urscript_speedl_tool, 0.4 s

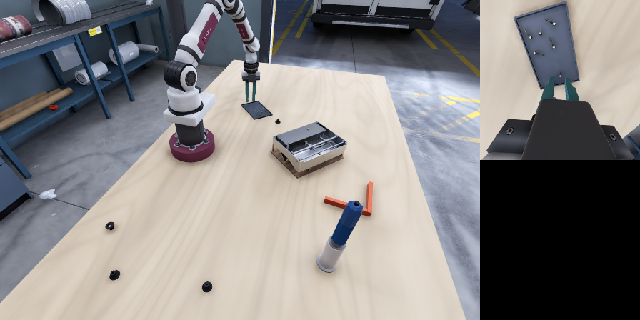R 50 558 1083, 1 100 -7, -100 0 -10, 20. Camera 591, 0 66 75, 100 0 0

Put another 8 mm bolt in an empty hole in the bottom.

speedl(in_tool([0.000, -0.003, 0.013, 0.00, 0.00, 0.00]), a=5)
rq_move(191)
